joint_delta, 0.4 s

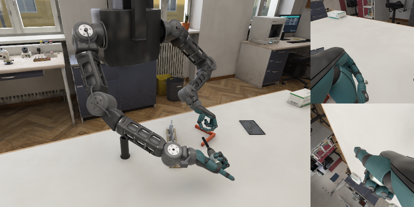R joints 39 8 -49 49 139 -28 62, 688 56 182, 41 76 50, 37 36 -86, 0, tips 66 95 80, 21 35 70, 5 31 63, -11 34 68. L joints 22 47 -65 120 -8 -84 131, 458 186 95, 38 -26 -89, -61 -80 -3, 0, tips 18 -40 106, 19 -54 108, 6 -44 68, -10 -41 61. Torso joints 417. Base. Camera 997 -493 685, -74 49 -46, 55 84 1

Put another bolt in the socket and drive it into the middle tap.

R502503495504499504509500t497501500i500502493m500504494r500502494 L522416483472466465504500t500498499i500502499m500500500r500500500
